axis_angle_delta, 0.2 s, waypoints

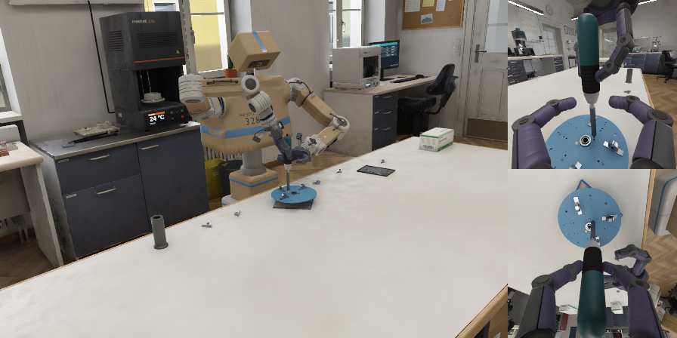R 417 -157 195, 14 40 -91, -94 35 1, 24, tips 0 -20 145, 0 20 146. L 403 -130 159, 42 -91 0, -91 -42 1, 44, tips 0 31 130, 0 -30 131. Base. Camera 1533 -1213 643, -74 59 -31, 64 77 -7

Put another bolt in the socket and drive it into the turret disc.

right position: -0.1 0.2 0.0; rotation: 0.85 -0.53 0.00 0.7; gripper: 0.9; thumb: 0.0 2.7 -1.3; index: 0.0 -4.1 -2.3
left position: 0.0 0.0 0.0; gripper: 4.4; thumb: 0.0 0.0 0.0; index: 0.0 0.0 0.0
